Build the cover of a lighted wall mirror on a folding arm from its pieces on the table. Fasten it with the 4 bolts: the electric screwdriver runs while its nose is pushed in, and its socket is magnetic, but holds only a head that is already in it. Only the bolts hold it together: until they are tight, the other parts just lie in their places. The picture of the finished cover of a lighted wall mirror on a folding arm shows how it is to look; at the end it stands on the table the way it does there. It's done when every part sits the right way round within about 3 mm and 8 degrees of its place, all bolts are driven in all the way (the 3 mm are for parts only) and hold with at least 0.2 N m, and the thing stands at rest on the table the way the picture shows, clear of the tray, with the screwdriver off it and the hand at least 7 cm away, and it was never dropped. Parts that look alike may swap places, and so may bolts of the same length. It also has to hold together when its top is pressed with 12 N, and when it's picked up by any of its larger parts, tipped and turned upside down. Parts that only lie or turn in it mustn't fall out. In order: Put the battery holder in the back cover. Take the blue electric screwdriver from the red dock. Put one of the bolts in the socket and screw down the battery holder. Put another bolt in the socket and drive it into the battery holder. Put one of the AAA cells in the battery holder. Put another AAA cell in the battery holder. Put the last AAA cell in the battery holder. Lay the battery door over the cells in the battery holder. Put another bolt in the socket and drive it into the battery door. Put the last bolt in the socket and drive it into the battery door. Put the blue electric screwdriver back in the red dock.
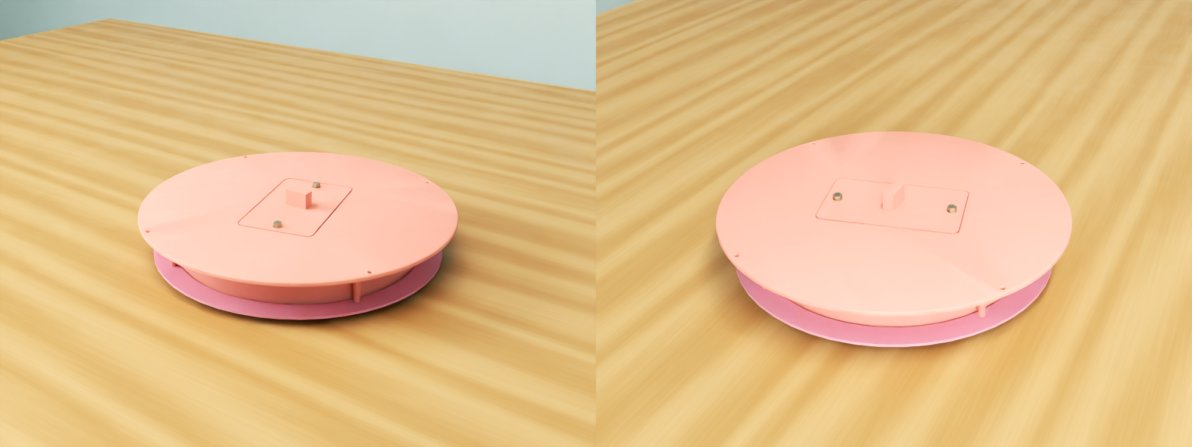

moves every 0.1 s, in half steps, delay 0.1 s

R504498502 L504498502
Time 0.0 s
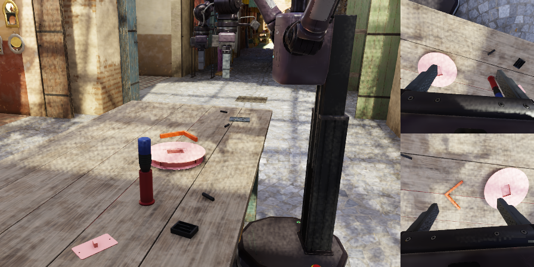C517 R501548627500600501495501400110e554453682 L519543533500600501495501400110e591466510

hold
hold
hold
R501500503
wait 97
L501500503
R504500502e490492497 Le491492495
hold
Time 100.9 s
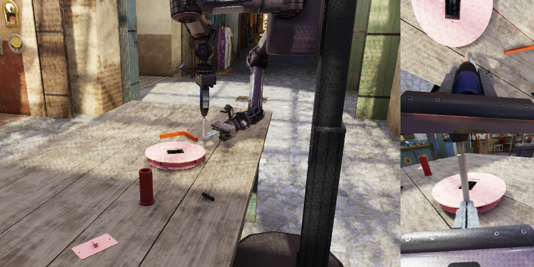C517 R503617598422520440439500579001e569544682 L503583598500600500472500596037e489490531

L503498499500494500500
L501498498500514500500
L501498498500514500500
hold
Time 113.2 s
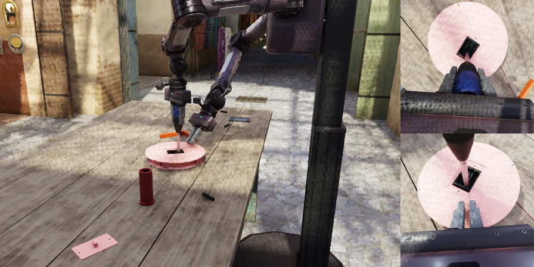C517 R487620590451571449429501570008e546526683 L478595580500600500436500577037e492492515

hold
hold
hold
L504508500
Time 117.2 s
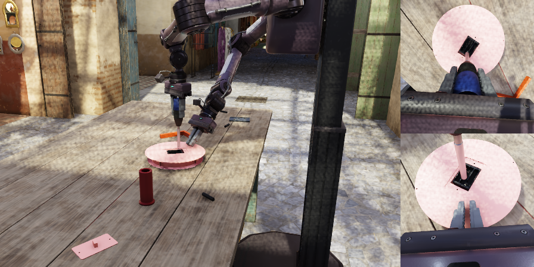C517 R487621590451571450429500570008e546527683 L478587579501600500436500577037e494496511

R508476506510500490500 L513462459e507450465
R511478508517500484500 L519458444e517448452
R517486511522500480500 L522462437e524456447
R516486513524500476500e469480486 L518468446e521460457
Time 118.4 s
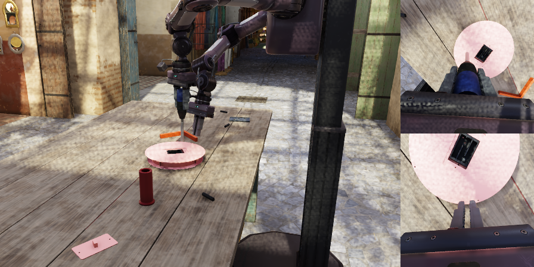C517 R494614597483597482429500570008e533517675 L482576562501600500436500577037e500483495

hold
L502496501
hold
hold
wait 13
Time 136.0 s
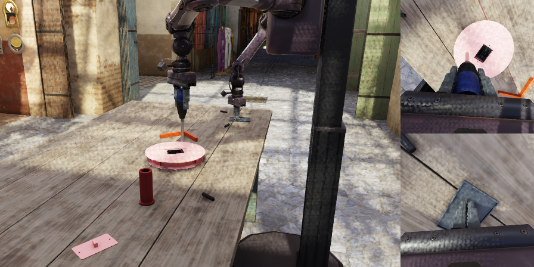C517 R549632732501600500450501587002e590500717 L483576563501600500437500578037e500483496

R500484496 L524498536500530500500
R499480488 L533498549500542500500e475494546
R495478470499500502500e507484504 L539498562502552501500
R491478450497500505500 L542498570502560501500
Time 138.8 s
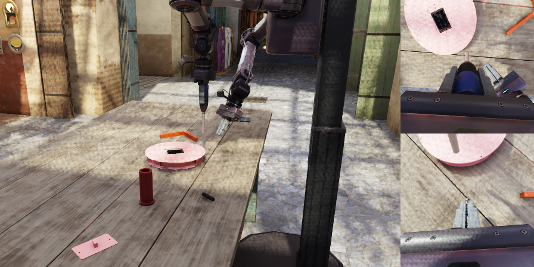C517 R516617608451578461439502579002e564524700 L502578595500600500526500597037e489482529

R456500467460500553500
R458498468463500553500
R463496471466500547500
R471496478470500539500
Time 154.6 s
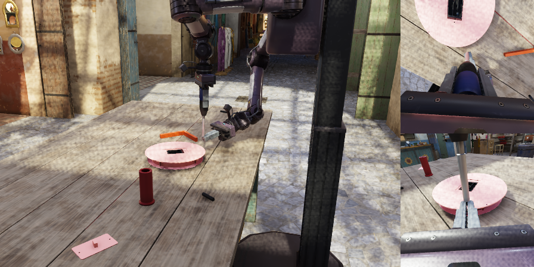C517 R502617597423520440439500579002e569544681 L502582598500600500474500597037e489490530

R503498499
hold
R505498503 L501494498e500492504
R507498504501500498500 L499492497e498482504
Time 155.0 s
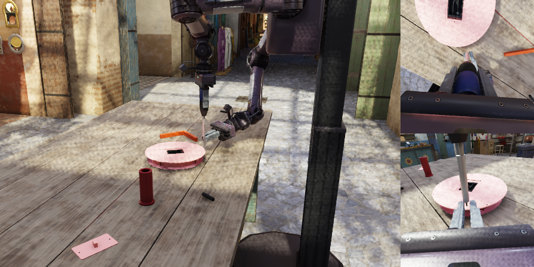C517 R502617598423519440439500579009e569544681 L502582597500600499474501597037e489489530

R504498505505500496500 L494490494499498502500
R497498501507498490500 L486490488500494500500e501482489
R481496492513496484500e471468516 L471492478500488500500
R467500480518492478500 L458500464500482500500e505492464
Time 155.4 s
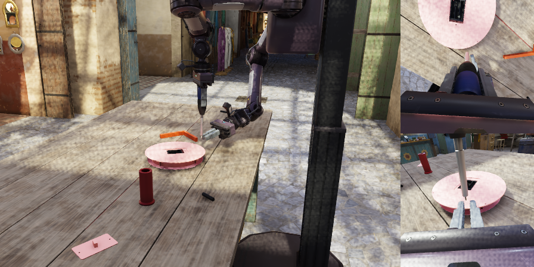C517 R501616598425528440438500578009e566540685 L499581595500600499470501595037e489486528

R453502473525490470500e440460518 L445504455500478500500
R443500467529490468500 L435502452502474501500e507496456
R447506467531488467500 L436506450500474500500
R447500472529490472500 L433500455502474501500
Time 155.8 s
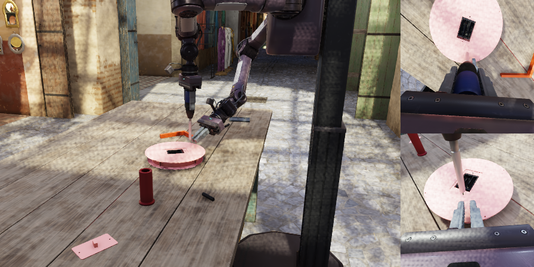C517 R489617591439556443432500573009e552531686 L485583585500600500452500588037e490485518

R461506479523492478500 L439506456500476500500
R474508486517494484500 L446506457499478502500
R487508491510498490500 L459508467499482502500
R497506496 L474510477500488500500
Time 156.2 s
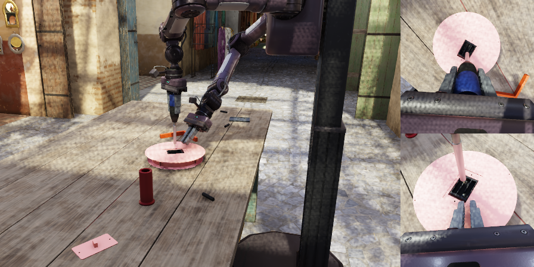C517 R481619587450570449429500570009e544528681 L472585577500600500439500579037e492486512

R503504499501500498500 L488508489500494500500
R504500502 L495506497
L500502500499498502500
hold
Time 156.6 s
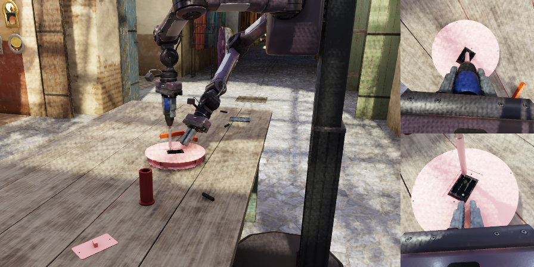C517 R482620587450571450429500570009e544528680 L470587575500600500436500577037e492487511

L504496502
hold
hold
hold
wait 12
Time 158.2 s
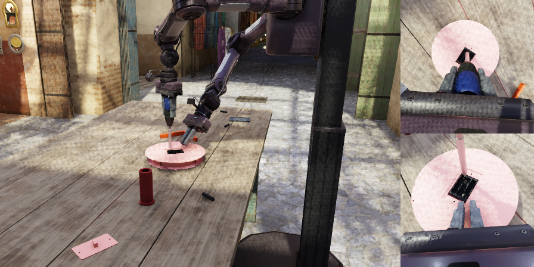C517 R482620587450571450429500570009e544528680 L470587575500600500436500577037e492487512

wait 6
L504500500
L504504500
L504510502
L504516502
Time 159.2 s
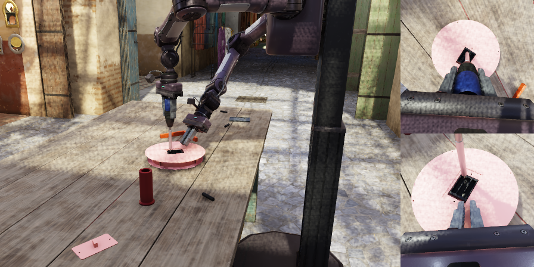C517 R482620587450571450429500570009e544528680 L470589575500600500436500577037e492488512

L502516501
L502510501
hold
L504500500e498496508
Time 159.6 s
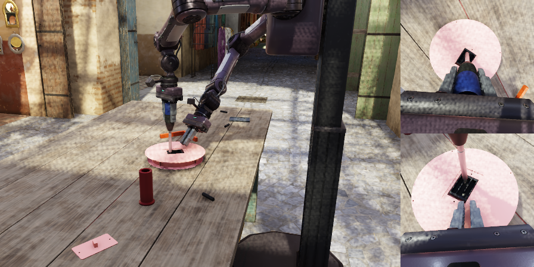C517 R482620587450571450429500570009e544528680 L470592575500600500436500577037e492490513

hold
L504500502
hold
L502498501
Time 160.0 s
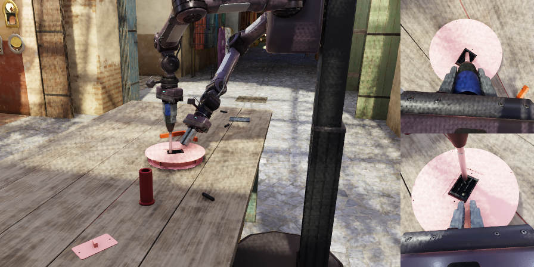C517 R482620587450571450429500570009e544527679 L470593575500600500436500577037e492489513

hold
hold
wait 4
L502498501
L502504501
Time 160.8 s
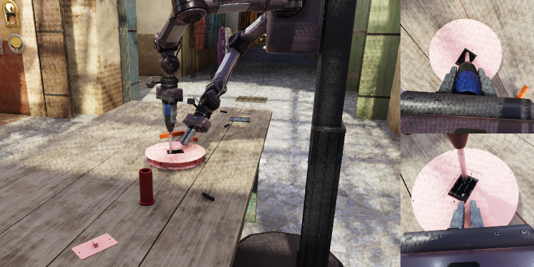C517 R482620587450571450429500570009e544527679 L470593575500600500436500577037e492489513

L503508499
L503508499
L503508499
L502510501
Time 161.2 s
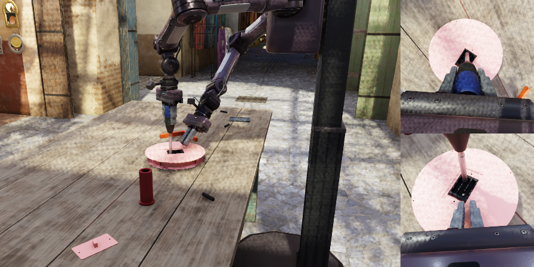C517 R482620587450571450429500570009e544527679 L470594575500600500436500577037e492490513

hold
hold
L503506499
hold
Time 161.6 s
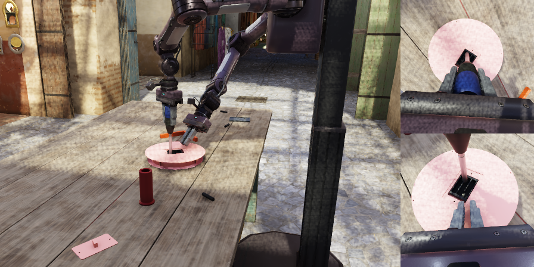C517 R482620587450571450429500570009e544527679 L470595575500600499436501577037e492491514

L503506499
L503506499
L503508499
hold
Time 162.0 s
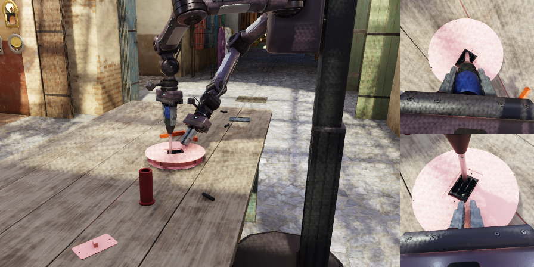C517 R482620587450571450429500570009e544527679 L470595575500600499436501577037e492491514

hold
hold
hold
L503508499
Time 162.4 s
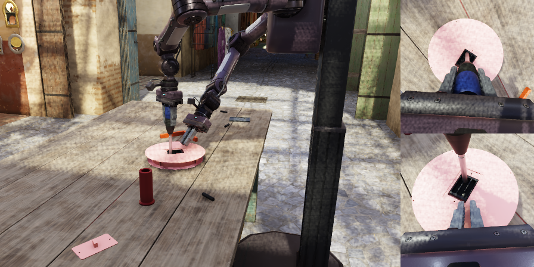C517 R482620587450571450429500570009e544527679 L470595575500600499436501577037e492491514

hold
hold
hold
hold
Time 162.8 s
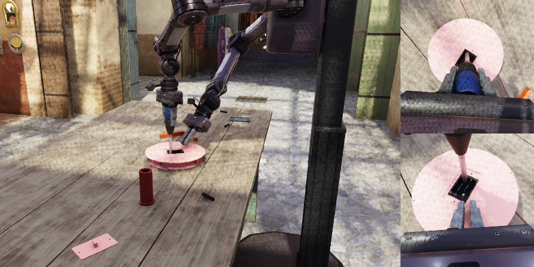C517 R482620587450571450429500570009e544527679 L470595575500600499436501577037e492491514

hold
L503508499
hold
hold
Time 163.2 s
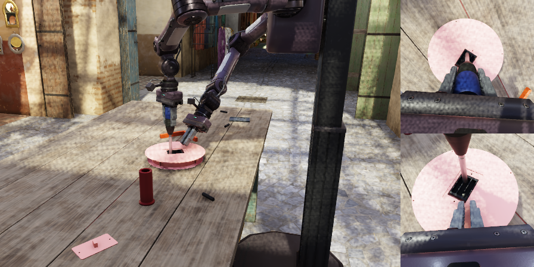C517 R482620587450571450429500570009e544527679 L470596575500600499436501577037e492491514

hold
hold
L503508499
hold
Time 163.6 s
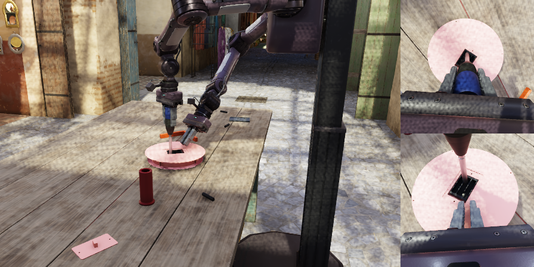C517 R482620587450571450429500570009e544527679 L470596575500600499436501577037e492491514

hold
hold
hold
L503508499
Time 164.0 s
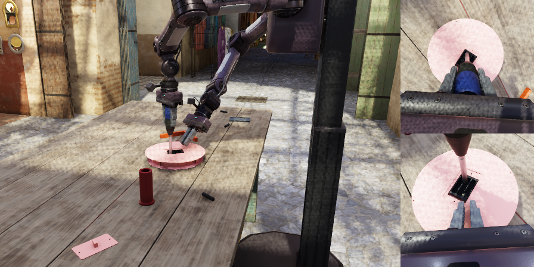C517 R482620587450571450429500570009e544527679 L470596575500600499436501577037e492491514

hold
hold
hold
hold
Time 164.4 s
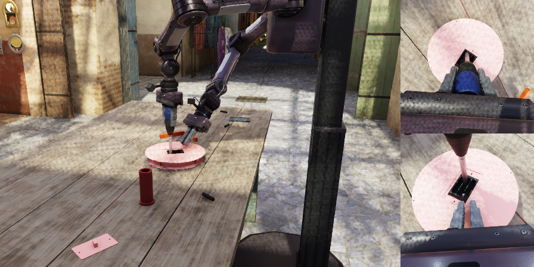C517 R482620587450571450429500570009e544527679 L470596575500600499436501577037e492491514

hold
hold
hold
Le539622473
hold
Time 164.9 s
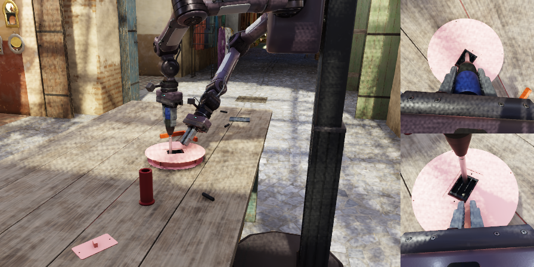C517 R482620587450571450429500570009e544527679 L470596576500600498436502577037e493497514

R503504499500498500500
R504508497
R504510497
R502510501 Le495494504
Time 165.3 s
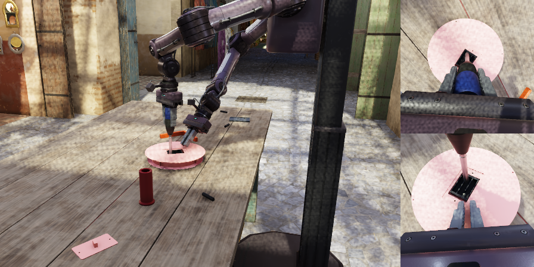C517 R482621587451571449428500570009e544527678 L470596575500600500436500577037e497506510

L504502502
R502504501 L504498502e494488503
L503492499
L503488499e496484500
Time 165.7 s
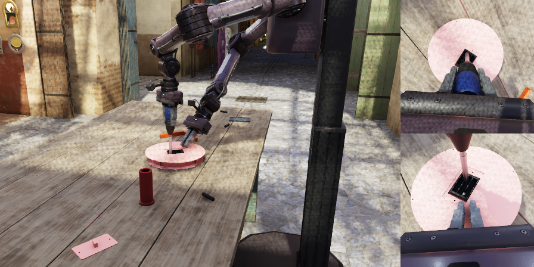C517 R482622587451570449428500570009e544528678 L470595575500600499436501577037e496503510

L503484499
L503474499e494478503
L503470499
L502470501e492476502
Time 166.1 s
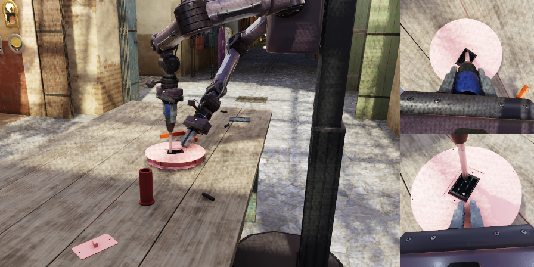C517 R482622587451570449428500570009e544528678 L470591575500600500436500577037e495499510

R504498502 L503474499
R504488502503500499500 L505474496e496476498
R505480503505500496500 L519468485e500462487
R509478505510500490500 L536462471e505452473
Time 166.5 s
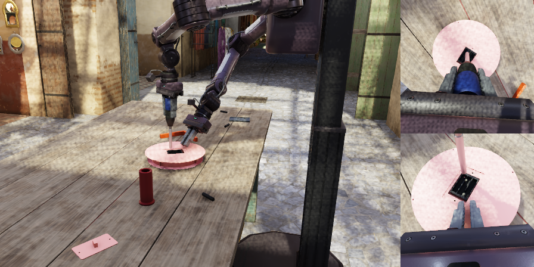C517 R482620587452572450428500570009e543526679 L471585573500600500436500577037e494493508

R515482510517500484500 L547462459e515454460
R516484513522500480500 L549462456e519458456
R518488514524500476500 L539468462e517464464
R517490516525500475500 L529478470
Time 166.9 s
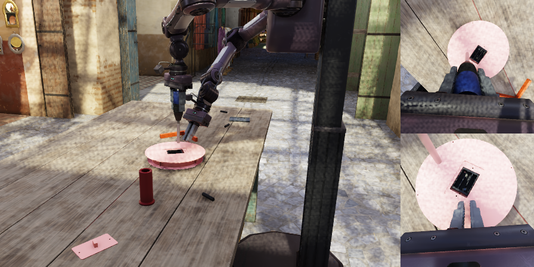C517 R485617590463585462428500570009e539522679 L481578564500600500436500577037e499484498

R514484516525500475500 L516486486
R516488520525500475500
R514488516521500482500
R512492511516500486500
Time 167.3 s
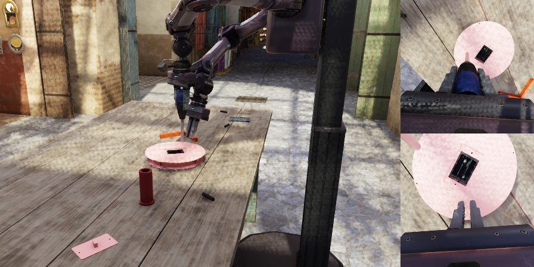C517 R488614593479595478429500570009e533518672 L482577562500600500436500577037e500483496

R508494506509500491500
hold
hold
hold
L502496501
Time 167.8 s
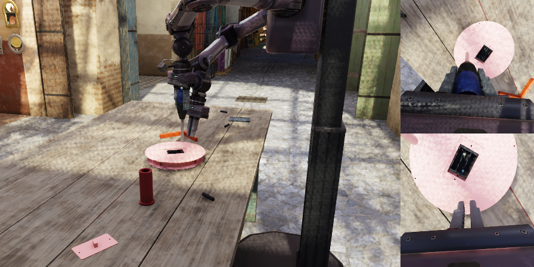C517 R489613594483597482429500570009e532517670 L482577562500600500436500577037e500483496

hold
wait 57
R503498504500500500540
R504500514500500500540 L498494492500496500500
R508500527500500500540 L491492479500490500500
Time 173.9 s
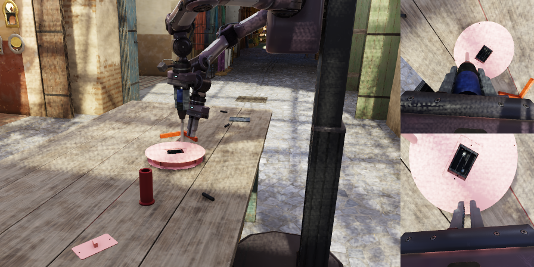C517 R489614595483597482429501570009e532517671 L482577561500600500435500576037e500483495

R515500549501498498540 L480488462500480500500
R519500571504498497540 L471484444500470500500
R522500591504498497528 L460482426500462500500e529490463
R527502603504498497500e535480571 L456480417498458499500
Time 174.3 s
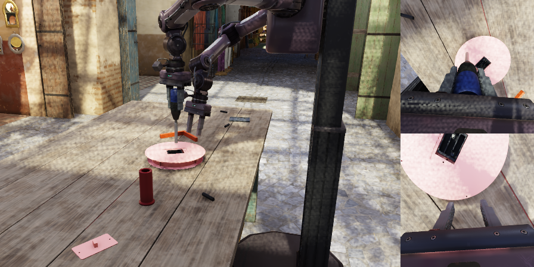C517 R493614609485597483428500569062e536514681 L475574549501600500420500560037e506482487

R528506608502498496500 L458478421497460501500e528492469
R527508610503498495500 L468480433499466502500
R521504609504498497500 L474480452499474502500
R525506606504498497500 L486490467498484499500
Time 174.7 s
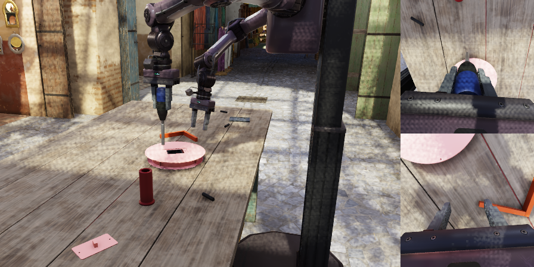C517 R498615633487598486427500568062e546510696 L466571534501600500407501538037e512481481

R527502607505498496500 L494494486500492500500
R527500610505498496500 L499496497
R528502608504498497500
R528506605504498497500
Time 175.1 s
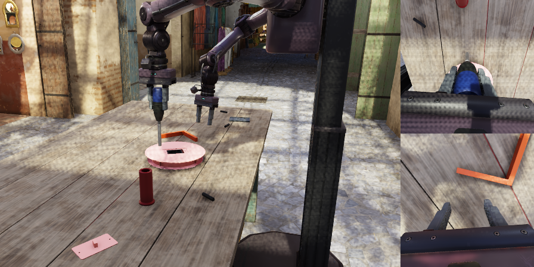C517 R504616656490599488425501567062e558504707 L465570532501600500406501534037e512481480

R528508605505498496500
R528506608505498496500
R527504610505498496500
R527504610504498497500
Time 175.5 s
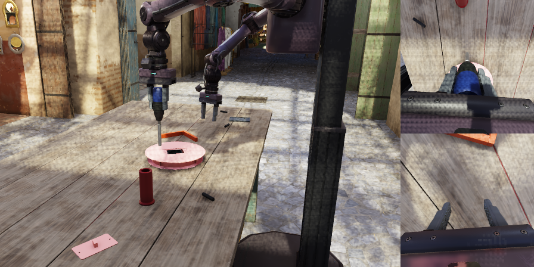C517 R510618680493599491424501565062e568500712 L465570533501600500406501534037e512481481

R526502609504498497500
R524500608505498496500e518484509
R522502607505498496500 L503496499
R523502605504498497500
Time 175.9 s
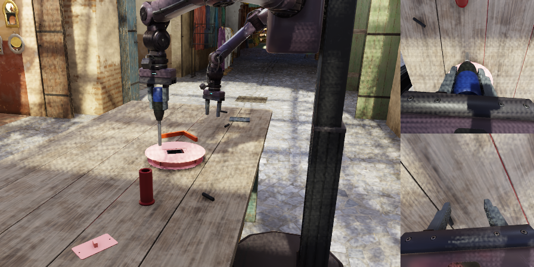C517 R515618704496600494423501564062e573497715 L465570533501600500406501534037e512481481

R528502605504498497500
R528502608505498498500
R528502608506498497500
R526502604505498496500
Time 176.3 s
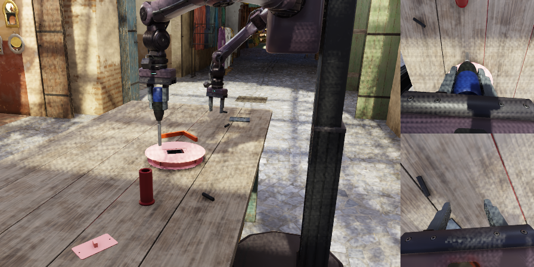C517 R522619727499600497422501563062e576497716 L465570533501600500406501535037e512481480

R521500593504498497500
R520498581504498497500
R516500559
R512500536503500499500
